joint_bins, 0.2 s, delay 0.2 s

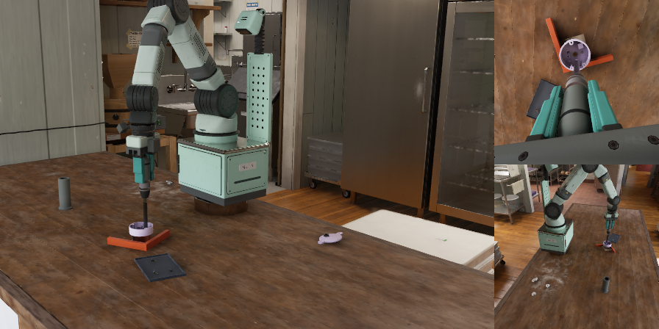R joints -7 32 19 116 -18 35 -72, 397 133 203, 0 0 -100, -94 -35 0, 31. Camera 1214 1442 597, -66 -71 -23, -74 68 1

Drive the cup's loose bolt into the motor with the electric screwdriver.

128 128 128 128 128 128 128 0
